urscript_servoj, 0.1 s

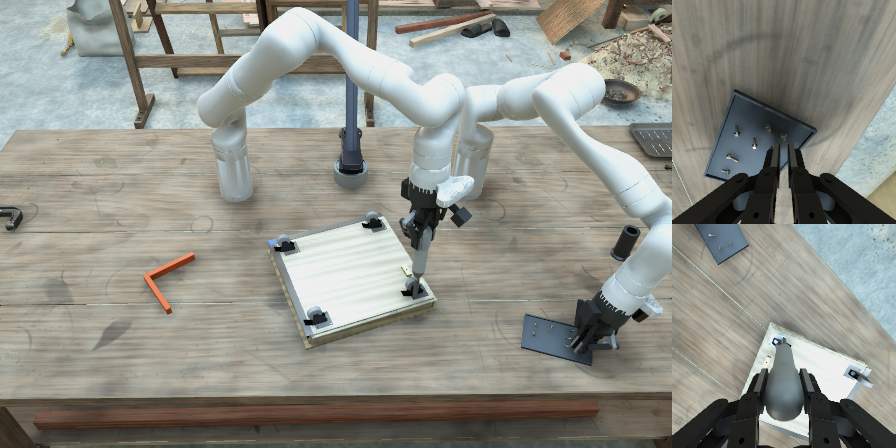R joints 42 47 -13 48 10 84 -9, 490 130 1002, 3 3 -100, 68 -73 0, 34. L joints -6 56 31 76 -44 65 -51, 615 475 799, 4 -24 -97, 98 18 0, 8. Camera 1311 -56 1812, -73 1 -69, 1 100 0
servoj([0.7324, 0.8264, -0.2342, 0.8300, 0.1795, 1.4647, -0.1529]) # right
rq_move(152) # right
servoj([-0.1120, 0.9829, 0.5364, 1.3227, -0.7676, 1.1272, -0.8849]) # left
rq_move(231) # left

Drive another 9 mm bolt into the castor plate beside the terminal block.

servoj([0.7308, 0.8254, -0.2339, 0.8288, 0.1802, 1.4664, -0.1508]) # right
rq_move(182) # right
servoj([-0.1143, 0.9937, 0.5318, 1.3244, -0.7729, 1.1164, -0.8798]) # left
rq_move(228) # left
